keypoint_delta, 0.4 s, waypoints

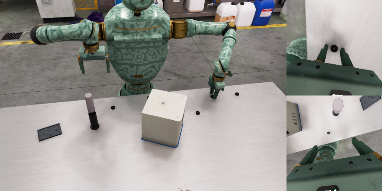R -230 618 886, 0 100 0, -100 0 -8, 110. L 428 889 1019, -1 100 1, 15 1 -99, 40. Base. Camera 1667, 0 66 75, 100 0 0

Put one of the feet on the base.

R500500500 L500503500497500522504501478 B500500500
